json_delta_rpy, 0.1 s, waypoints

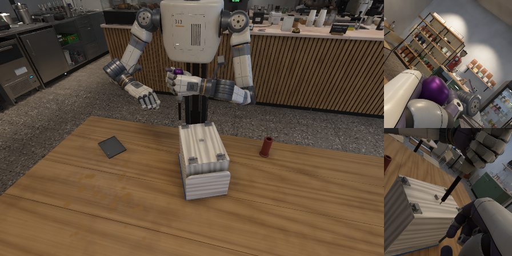R 472 -82 270, 12 32 -94, 33 88 34, 4, tips 17 33 106, 18 61 108, 6 44 74, -10 40 66, -21 39 60. L 442 -12 424, -54 -84 0, -83 53 -20, 0, tips 36 -65 102, 20 -35 71, 5 -34 70, -9 -32 64, -22 -31 61. Base. Camera 1104 223 712, -77 -16 -62, -21 98 0

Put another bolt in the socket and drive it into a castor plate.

{"right": {"position": {"x": 0.2, "y": 0.4, "z": 0.0}, "rotation": {"roll": 0.0, "pitch": 0.2, "yaw": 0.1}, "thumb": {"thumb_x": -0.1, "thumb_y": -0.1, "thumb_z": 0.0}, "index": {"index_x": -0.4, "index_y": -0.4, "index_z": 0.0}, "middle": {"middle_x": 0.0, "middle_y": -0.9, "middle_z": -1.2}, "ring": {"ring_x": -0.1, "ring_y": 0.1, "ring_z": -0.3}, "little": {"little_x": 0.2, "little_y": -0.1, "little_z": 0.0}}, "left": {"position": {"x": 8.9, "y": 2.9, "z": 0.1}, "rotation": {"roll": -1.3, "pitch": 8.3, "yaw": 5.6}, "thumb": {"thumb_x": -1.9, "thumb_y": -4.5, "thumb_z": -2.3}, "index": {"index_x": 2.1, "index_y": -7.1, "index_z": -18.8}, "middle": {"middle_x": 1.5, "middle_y": -10.1, "middle_z": -13.9}, "ring": {"ring_x": -1.0, "ring_y": -9.8, "ring_z": -7.8}, "little": {"little_x": 1.0, "little_y": -9.0, "little_z": -11.9}}}
